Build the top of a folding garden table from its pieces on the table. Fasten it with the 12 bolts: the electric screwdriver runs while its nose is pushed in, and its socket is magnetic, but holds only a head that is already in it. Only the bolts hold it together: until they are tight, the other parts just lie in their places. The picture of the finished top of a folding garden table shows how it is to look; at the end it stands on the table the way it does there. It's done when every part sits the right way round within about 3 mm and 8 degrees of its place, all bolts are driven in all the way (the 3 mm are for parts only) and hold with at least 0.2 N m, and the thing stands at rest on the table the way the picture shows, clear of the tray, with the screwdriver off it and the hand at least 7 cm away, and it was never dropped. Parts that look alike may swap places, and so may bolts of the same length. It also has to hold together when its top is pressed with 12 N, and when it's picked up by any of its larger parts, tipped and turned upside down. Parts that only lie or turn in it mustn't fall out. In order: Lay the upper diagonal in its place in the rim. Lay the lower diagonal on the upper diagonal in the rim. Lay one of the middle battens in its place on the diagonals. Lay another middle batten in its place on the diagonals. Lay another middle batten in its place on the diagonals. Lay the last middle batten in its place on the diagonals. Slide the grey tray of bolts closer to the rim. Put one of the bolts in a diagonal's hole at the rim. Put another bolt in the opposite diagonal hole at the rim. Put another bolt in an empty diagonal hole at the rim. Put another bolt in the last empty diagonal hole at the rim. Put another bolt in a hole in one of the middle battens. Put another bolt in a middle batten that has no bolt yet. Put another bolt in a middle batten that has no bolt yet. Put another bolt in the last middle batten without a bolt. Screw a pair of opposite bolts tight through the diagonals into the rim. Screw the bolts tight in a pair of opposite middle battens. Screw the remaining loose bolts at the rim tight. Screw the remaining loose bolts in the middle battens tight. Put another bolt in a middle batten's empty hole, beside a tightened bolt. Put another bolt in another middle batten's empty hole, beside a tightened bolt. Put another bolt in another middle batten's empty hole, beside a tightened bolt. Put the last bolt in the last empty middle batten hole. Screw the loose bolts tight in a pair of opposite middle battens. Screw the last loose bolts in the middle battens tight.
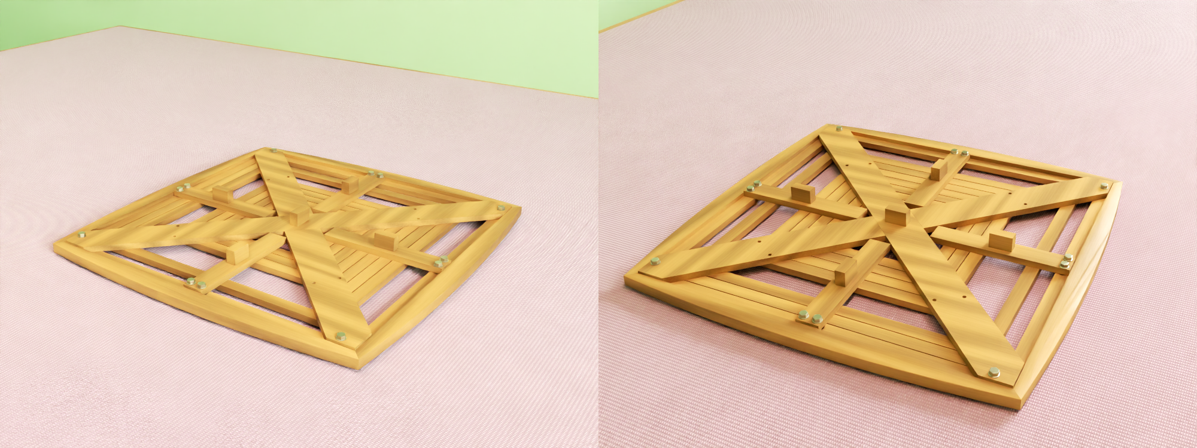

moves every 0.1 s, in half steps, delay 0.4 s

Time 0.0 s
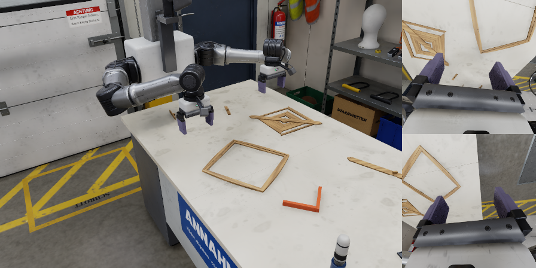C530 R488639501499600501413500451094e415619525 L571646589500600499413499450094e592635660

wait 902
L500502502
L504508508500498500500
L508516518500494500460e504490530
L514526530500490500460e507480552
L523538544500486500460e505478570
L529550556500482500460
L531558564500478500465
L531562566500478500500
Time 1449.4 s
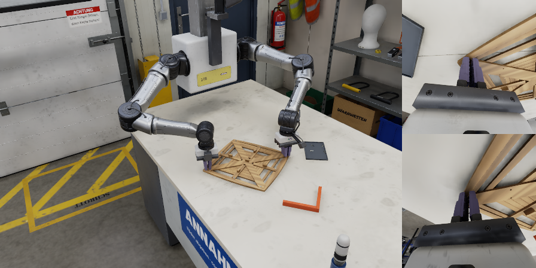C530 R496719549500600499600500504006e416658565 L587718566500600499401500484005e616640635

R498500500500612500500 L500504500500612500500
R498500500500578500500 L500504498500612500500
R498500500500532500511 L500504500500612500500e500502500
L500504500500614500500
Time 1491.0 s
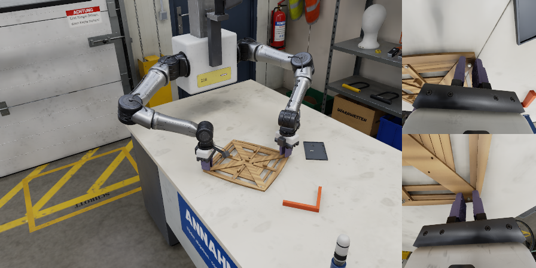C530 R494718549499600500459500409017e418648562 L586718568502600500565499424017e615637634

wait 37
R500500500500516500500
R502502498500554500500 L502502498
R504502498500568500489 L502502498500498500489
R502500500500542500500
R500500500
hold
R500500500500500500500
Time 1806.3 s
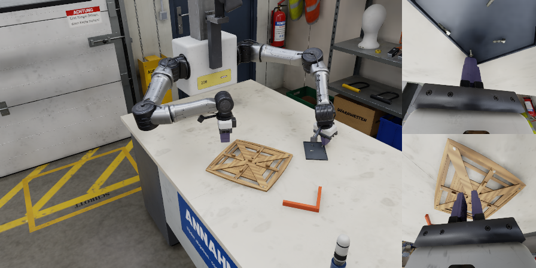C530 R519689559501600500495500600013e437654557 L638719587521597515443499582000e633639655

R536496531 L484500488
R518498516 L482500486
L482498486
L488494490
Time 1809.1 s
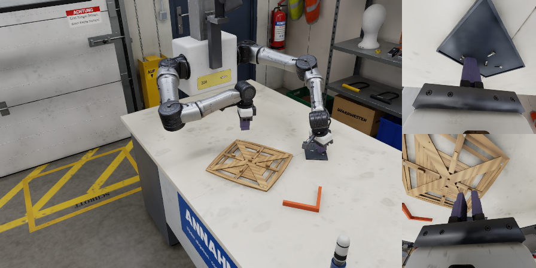C530 R541686577501600500495500600013e462655556 L628720570523597512457499590000e622643641

L506482502498500502500
L508484502498500504500
L506488500498500504500
hold
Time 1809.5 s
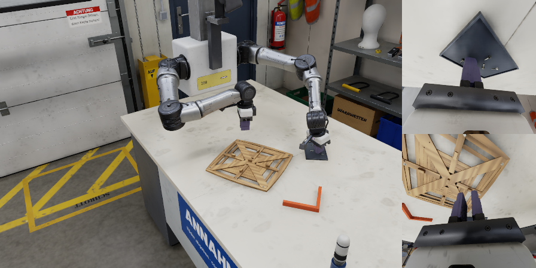C530 R541686577501600500495500600013e462654556 L625718569522597512457498590000e621642640

hold
L500500500
hold
hold
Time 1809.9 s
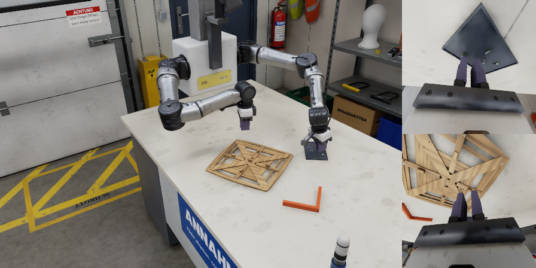C530 R541686577501600500495500600013e462654556 L627715569520597511457499590016e623640641

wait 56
L500500502500502500500
L498500506500506498500
L494500512502514496500
L490500516502522492500
L490500518504526490500
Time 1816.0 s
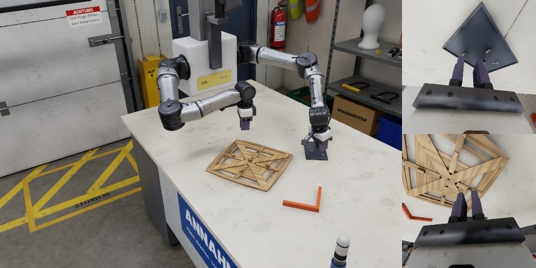C530 R541686577501600500495500600013e462654556 L627715569520597511457499590022e623640641

L490500520504526490500
L490498518504522490500
L492498512502516494500
L496500506502510496500
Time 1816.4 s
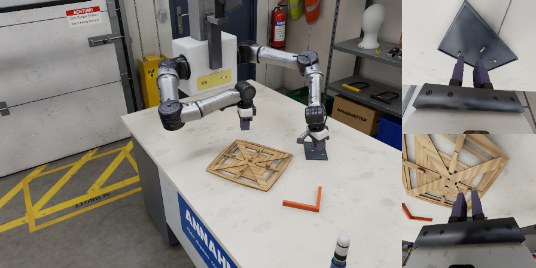C530 R541686577501600500495500600013e462654556 L625715572525596509469500595022e625639643

L498500504
hold
L500500500
hold
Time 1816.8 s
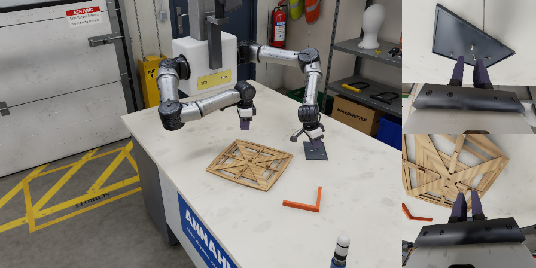C530 R541686577501600500495500600013e462654556 L623714575532595506484499599022e626636645

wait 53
L500500500500500500487
L500506500
L500512500500502500500
L500518500
L500520500
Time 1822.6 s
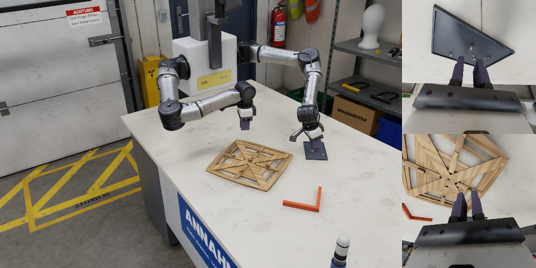C530 R541686577501600500495500600013e462654556 L623714575533594507484499599022e626636645

L500518500
L500514498
L500510498
L500506500
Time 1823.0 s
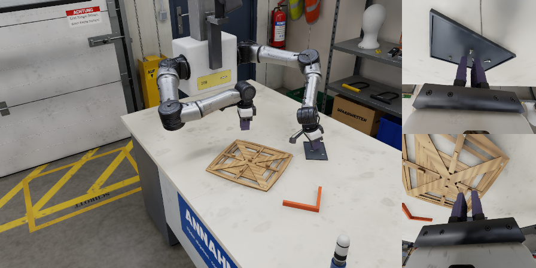C530 R541686577501600500495500600013e462654556 L623718576533594506485498599008e626637645

hold
L500502500500500500492
hold
hold
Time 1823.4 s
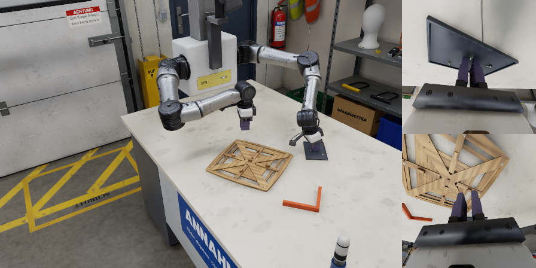C530 R541686577501600500495500600013e462654556 L623720575533594506485499599008e626640645

hold
hold
hold
hold
hold
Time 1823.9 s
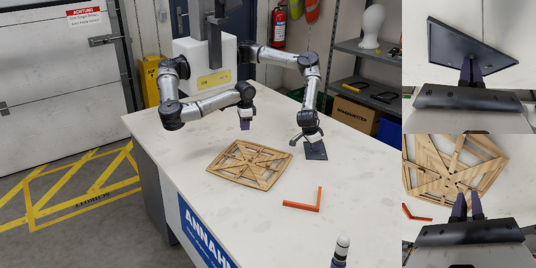C530 R541686577501600500495500600013e462654556 L623720575533594506485499599002e626640645

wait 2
L500500502
L500494502
L500488502
L500484500
L500484498e500484500
L500490500
hold
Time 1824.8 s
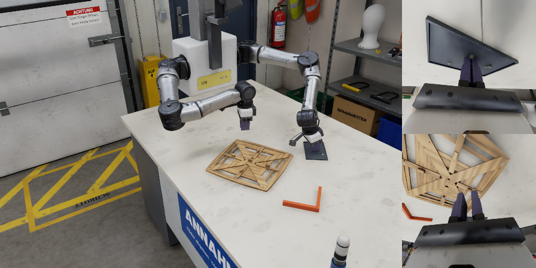C530 R541686577501600500495500600013e462654556 L623720575533594506485499599002e626640645

hold
hold
hold
L500498498
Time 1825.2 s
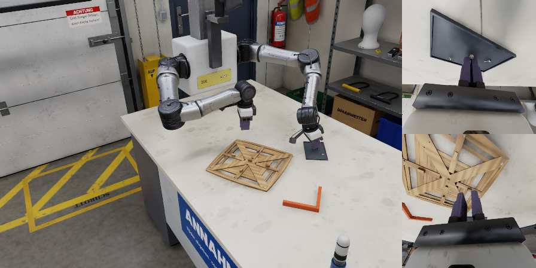C530 R541686577501600500495500600013e462653556 L623717575533594506485499599002e626637645

hold
hold
hold
hold
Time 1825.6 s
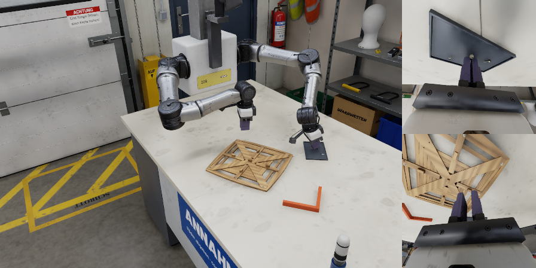C530 R541686577501600500495500600013e462653556 L623717576533594506485499599002e626637645

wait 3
L500494500
L500482500498500502500
R506500500 L496470500496500510500
R518500502 L490464504494500522500
R538500503 L480466506493498538500
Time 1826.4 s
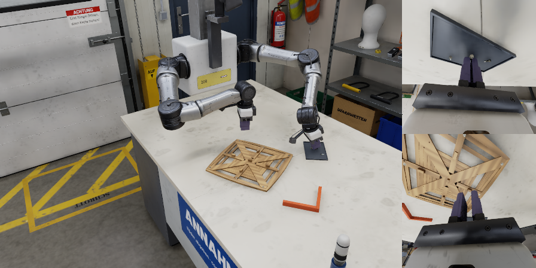C530 R541686577501600500495500600013e462653556 L623717575533594506485499599002e626637645

R562500505 L472474508489496556500
R578500507 L466482510485496566500
R584500507 L466482510483496568500e533534556
R578500505 L464482511485498568500
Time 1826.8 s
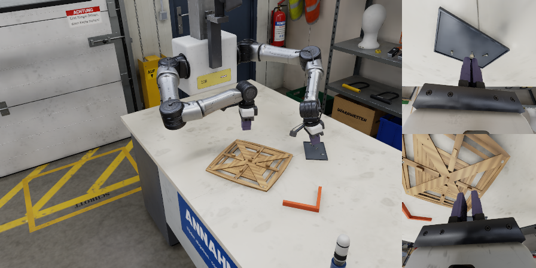C530 R543686577501600500495500600013e464653556 L621710576521598503485500599002e629634648

R570502503 L462480511485498570500
R560506501500500500500 L462480511487496572500
R550506503 L466478510487496570500e508556534
R544506503 L466480508489498564500
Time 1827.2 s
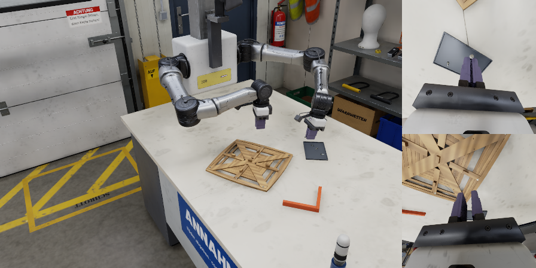C530 R560686579500600501495499600013e479652559 L614705578473596493481502598002e636640660

R544506503 L464482507491498554500
R544506503 L460486501493500538500
R546506503 L458494495496500520500
R544506503 L462498493
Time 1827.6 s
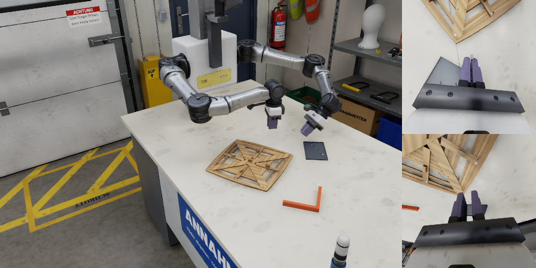C530 R573688579500600501495499600013e491652564 L606700580429569484478501598002e640651668

R540506501 L474500494500500502500
R532508502 L486502496e500496494
R524508502
R516508502 L498500500
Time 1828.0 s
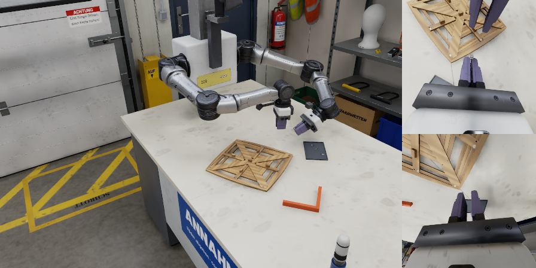C530 R584689580500600501495499600013e503651569 L597697580415549481478499598002e638660670

R508506500
R504504500
hold
hold
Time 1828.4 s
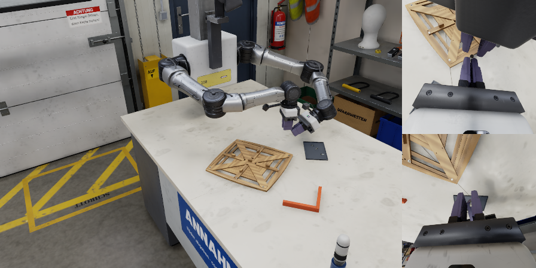C530 R589691580500600501495499600013e507651572 L595697580415549481478499598002e638659670

hold
hold
hold
hold
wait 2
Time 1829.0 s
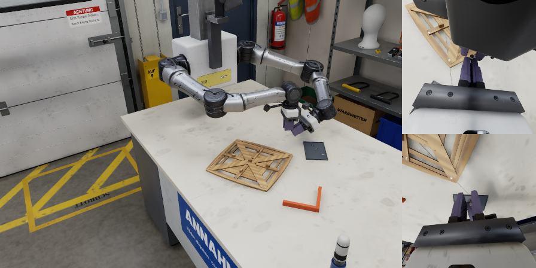C530 R590691580501600501495499600013e508651573 L595697580415549481478499598002e638659670

hold
hold
hold
hold
hold
hold
hold
hold
hold
hold
hold
hold
hold
hold
hold
hold
hold
hold
hold
hold
hold
hold
hold
hold
R500502500
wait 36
R500500500500500500487
hold
hold
hold
hold
hold
hold
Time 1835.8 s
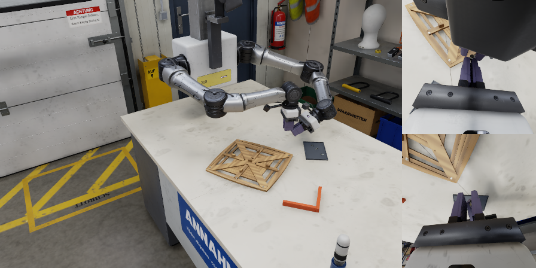C530 R590692580501600501495499600013e508651573 L595697580415549481478499598002e638659670

hold
L500500500500500500515
L500500500500500500510
hold
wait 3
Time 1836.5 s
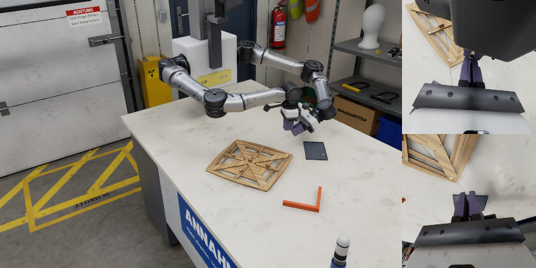C530 R590692580501600501495499600006e508651573 L595697579415549481478499597002e638659670

hold
R498496500 L504500502
R494492500 L508504502
R484490494 L520508504
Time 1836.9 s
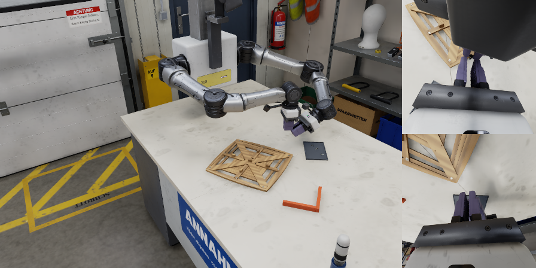C530 R590692580501600501495499600006e508651573 L595697579415549481478499598012e638659670

R470490486 L532510508
R452496471500504500500 L548508511
R437508457502506500500 L562502515500500498510
R427518445502506500500 L568500511502502490500e504482504
R425520443500506500500 L564502503504502478500
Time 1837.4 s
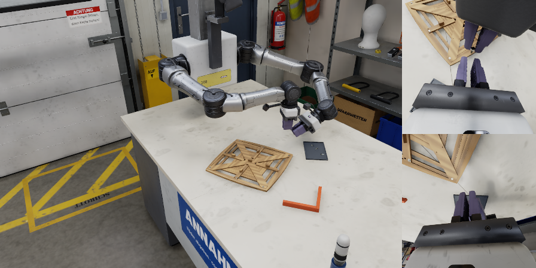C530 R589690579501600500495500600006e507651572 L597698580415549481478499598012e639660670

R423520441500508500500 L552508489505502462500
R421522439500508502500 L538514477507502446500
R421522441500506502500 L530514470507504436500e493444462
R423520441500506500500 L530514470509504434500
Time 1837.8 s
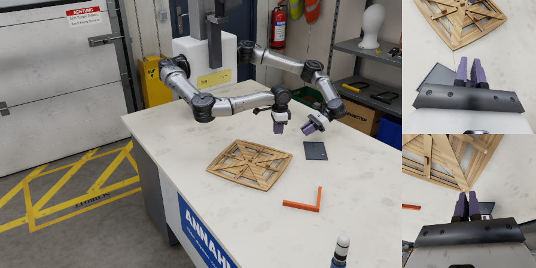C530 R575691571501600501499499600006e493653564 L610699583416552482478499598012e639659672

R423520441500508500500 L532512472511504432500
R423520443500508500500 L532512472511504432500
R421520443500506500500 L532512472513506432500e469454442
R421518443500506500500 L532512472515506432500
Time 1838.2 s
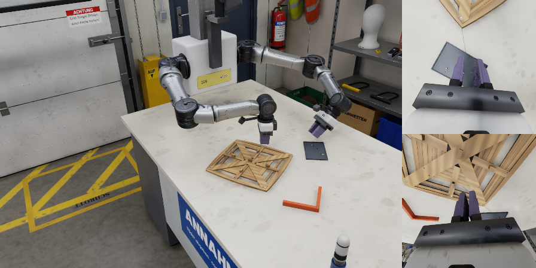C530 R558696558501600501504499600006e476655559 L619702579441579486481503598022e639650666

R421520441500506500500 L530510472515504436500
R423522443500506500500 L526514476513504444500
R435528453500506502500 L520524484509504458500
R456534467500504500500 L510534492506502476500
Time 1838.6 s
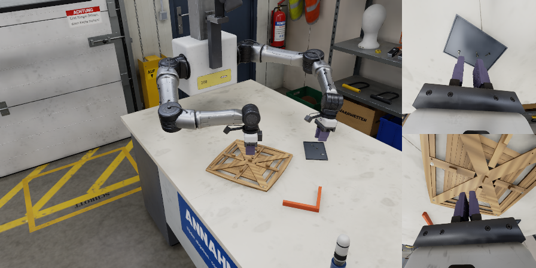C530 R541700545501600501509499600006e459657556 L626705572487599495486504599022e634639655

R478538482500502500500 L506534498504500488500
R492538494 L502526500
R500528500 L500514500
R500518502
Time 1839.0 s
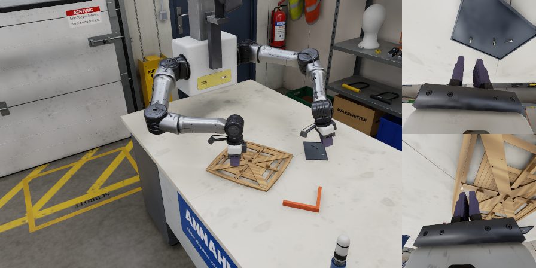C530 R524705533501600501514499599006e445658556 L632709567528596503490500600022e625637644

R500508500
hold
hold
hold
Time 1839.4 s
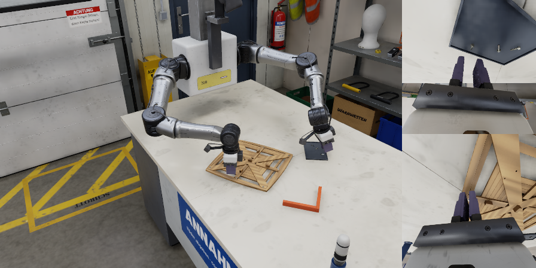C530 R521714531501600501515499599006e443661557 L633714566533594504490499600022e623640641

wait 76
R500502500 L500502500500500500487
R500504500 L500506500
R500508500 L500512500
R500508500 L500518500
L500520500
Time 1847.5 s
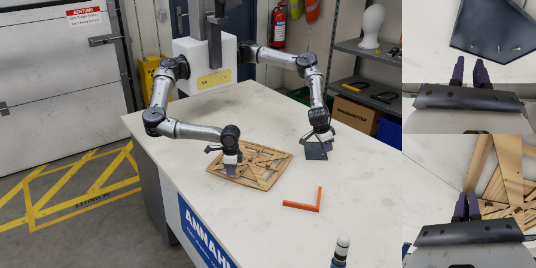C530 R521714531501600501515499599006e443662557 L632714566533594504490499600022e623640641

R500502500 L500518500
R498502500 L500514500
R498504500 L500510500
L500508500
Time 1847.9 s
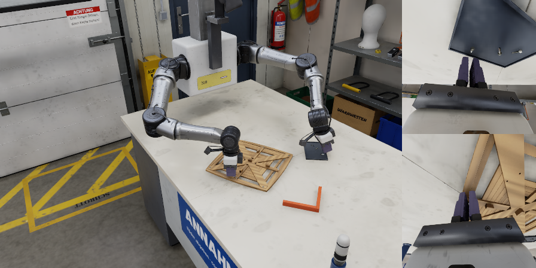C530 R521715531501600501515499599006e444662558 L633717566533594504490499600007e622641641

R500504500
R502504500 L500502500500500500493
hold
hold
